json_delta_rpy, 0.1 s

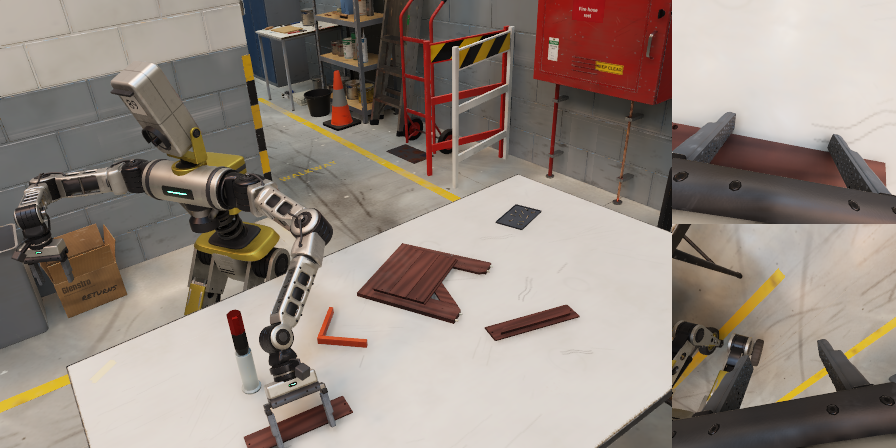R 401 -271 137, 0 0 -100, 48 -88 0, 76. L 508 628 16, 37 46 -80, 78 -62 0, 108. Base. Camera 1168 1166 982, -75 -45 -49, -46 88 -11

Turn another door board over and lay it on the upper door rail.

{"left": {"position": {"x": -7.6, "y": -6.4, "z": 0.0}, "rotation": {"roll": -1.1, "pitch": 1.0, "yaw": 0.0}}}
